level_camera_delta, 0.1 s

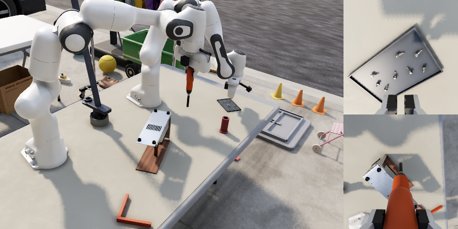R 121 602 1325, 1 100 -1, 62 -1 -78, 35. L 426 936 1751, 0 100 0, -30 0 -95, 8. Camera 1012, 3 53 85, 100 -6 0

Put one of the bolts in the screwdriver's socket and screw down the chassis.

R500499500500500500465 L501510496500481500501
